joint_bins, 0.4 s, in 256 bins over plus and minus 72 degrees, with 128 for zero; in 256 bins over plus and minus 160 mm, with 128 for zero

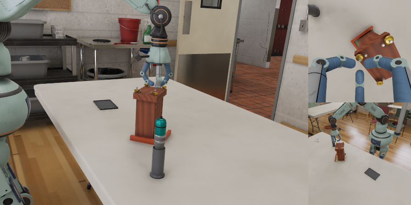R joints 31 43 78 3 56 -98, 513 -307 227, 0 1 -100, 42 91 1, 19, tips 0 -18 133, 15 9 133, -15 9 132. Torso joints 321. Base. Camera -50 -1214 494, 50 81 -29, 86 -51 6

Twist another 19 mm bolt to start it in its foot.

128 130 130 128 124 128 35 128 128 128 128 128 128 128 128 128 128 128 128 128
